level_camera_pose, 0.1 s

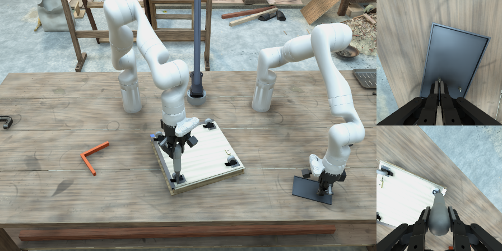R -42 818 740, 3 100 -2, -72 0 -69, 34. L 515 1022 714, 4 100 0, 10 0 100, 1. Camera 1812, 0 69 73, 100 0 0
R490704435503600498428500431034 L629756428504600500510500600001

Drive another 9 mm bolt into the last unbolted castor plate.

R489706435502600497428500431025 L629753428503600500510500600000
